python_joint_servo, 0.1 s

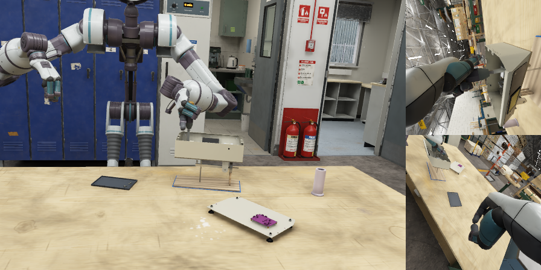R joints 40 58 -17 123 63 -76 9, 603 -300 276, -1 0 -100, 87 50 0, 0, tips 24 46 133, 27 70 135, 9 55 93. L joints 47 38 -41 115 -22 -78 0, 755 299 256, 45 80 -40, -89 43 -14, 0, tips 85 -118 98, 31 -42 85, 6 -46 75. Torso joints 518. Base. Camera 2123 27 532, -95 19 -24, 18 98 6
right.servo_j([0.698, 1.015, -0.288, 2.141, 1.105, -1.329, 0.156])
right.gripper.move(0.000)
right.move_thumb(0.024, 0.046, 0.133)
right.move_index(0.027, 0.070, 0.135)
right.move_middle(0.009, 0.055, 0.093)
left.servo_j([0.812, 0.670, -0.718, 2.001, -0.380, -1.358, -0.004])
left.gripper.move(0.000)
left.move_thumb(0.085, -0.118, 0.098)
left.move_index(0.031, -0.042, 0.085)
left.move_middle(0.006, -0.046, 0.075)
torso.move(0.518)
base.move(0.000, 0.000, 0.000)

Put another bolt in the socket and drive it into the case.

right.servo_j([0.700, 1.013, -0.290, 2.139, 1.105, -1.331, 0.155])
right.move_thumb(0.024, 0.047, 0.133)
right.move_middle(0.009, 0.054, 0.093)
left.servo_j([0.809, 0.669, -0.724, 1.994, -0.395, -1.350, 0.001])
left.move_thumb(0.083, -0.117, 0.099)
left.move_index(0.031, -0.042, 0.081)
left.move_middle(0.007, -0.050, 0.070)
